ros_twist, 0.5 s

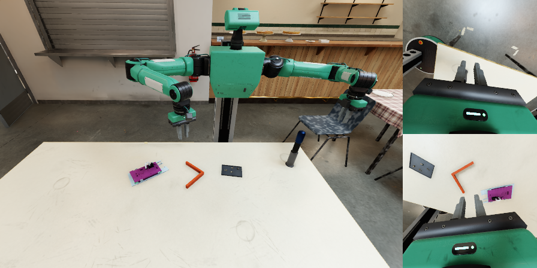R 611 -299 1033, 0 0 -100, 53 -85 0, 22. L 474 522 1045, 0 0 -100, 98 18 0, 20. Base. Camera 1297 -229 1510, -83 2 -56, 1 100 1

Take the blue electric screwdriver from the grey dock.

right_twist: {linear: {x: 0.000, y: -0.001, z: 0.000}, angular: {x: 0.00, y: 0.00, z: 0.00}}
right_gripper: {position: 0.022}
left_twist: {linear: {x: 0.000, y: -0.001, z: 0.000}, angular: {x: 0.00, y: 0.00, z: 0.00}}
left_gripper: {position: 0.020}
cmd_vel: {linear: {x: 0.000, y: 0.177}, angular: {z: 0.000}}
